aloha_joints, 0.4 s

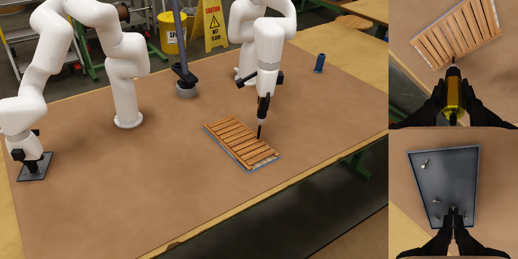R joints -32 19 -41 135 23 32 119, 179 -750 33, 0 0 -100, 50 87 0, 2. L joints 12 7 22 113 -4 61 -84, 475 62 203, 0 2 -100, -87 49 1, 33. Camera 1214 -668 900, -67 39 -64, 51 86 -1
[0.205, 0.122, 0.391, 1.975, -0.071, 1.069, -1.459, 0.38, -0.556, 0.336, -0.709, 2.359, 0.408, 0.563, 2.080, 0.02]

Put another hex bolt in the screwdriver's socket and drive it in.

[0.205, 0.092, 0.395, 1.920, -0.051, 1.147, -1.470, 0.00, -0.417, 0.103, -0.847, 2.339, 0.108, 0.748, 2.192, 0.00]
